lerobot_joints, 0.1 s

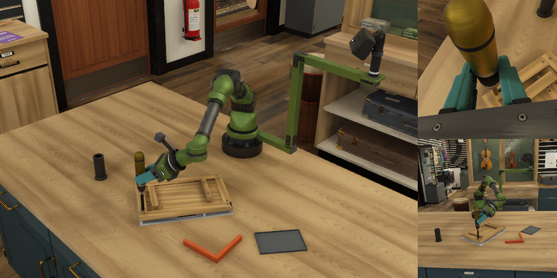R joints -28 48 -2 68 -83 86 -96, 572 85 172, 41 -72 -56, -87 -50 0, 31. Camera 1329 1145 1051, -61 -61 -50, -71 70 0
{"j1.pos": -27.8, "j2.pos": 47.7, "j3.pos": -2.1, "j4.pos": 67.9, "j5.pos": -83.0, "j6.pos": 86.3, "j7.pos": -95.7, "grip.pos": 33}

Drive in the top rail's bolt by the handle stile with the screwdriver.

{"j1.pos": -27.6, "j2.pos": 48.0, "j3.pos": -1.9, "j4.pos": 68.0, "j5.pos": -82.8, "j6.pos": 85.8, "j7.pos": -95.2, "grip.pos": 0}
